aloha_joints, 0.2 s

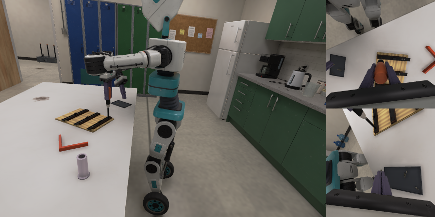R joints 60 42 -80 87 -74 79 -20, 374 -120 79, -41 45 -80, 72 -38 -58, 2. L joints 80 41 -88 118 81 -90 78, 382 146 171, 1 1 -100, -2 100 1, 35. Torso joints 408. Base. Camera -106 1123 578, 11 -91 -40, -98 -16 11
[1.403, 0.720, -1.529, 2.063, 1.415, -1.578, 1.361, 0.27, 1.039, 0.725, -1.394, 1.519, -1.292, 1.381, -0.353, 0.01, 0.408, 0.000, 0.000, 0.000]

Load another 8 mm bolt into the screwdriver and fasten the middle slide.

[1.393, 0.723, -1.536, 2.063, 1.401, -1.566, 1.359, 0.20, 0.941, 0.734, -1.291, 1.420, -1.149, 1.370, -0.743, 0.00, 0.408, 0.000, 0.000, 0.000]
